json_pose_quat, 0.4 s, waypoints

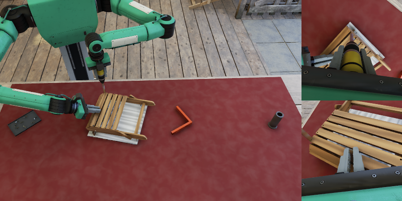R 565 -10 95, 2 82 -57, 100 -3 0, 7. L 457 61 216, 0 1 -100, 3 100 1, 34. Base. Camera 1401 -94 1136, -58 27 -77, 41 91 1
{"right": {"position": [0.565, -0.010, 0.095], "rotation": [0.324, -0.636, -0.616, -0.333], "gripper": 0.007}, "left": {"position": [0.457, 0.061, 0.216], "rotation": [0.001, -0.015, -1.000, -0.003], "gripper": 0.034}, "base": [0.000, 0.000, 0.000]}

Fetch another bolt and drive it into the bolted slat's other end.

{"right": {"position": [0.565, -0.010, 0.093], "rotation": [0.325, -0.637, -0.616, -0.330], "gripper": 0.009}, "left": {"position": [0.457, 0.061, 0.212], "rotation": [0.001, -0.015, -1.000, -0.001], "gripper": 0.000}}
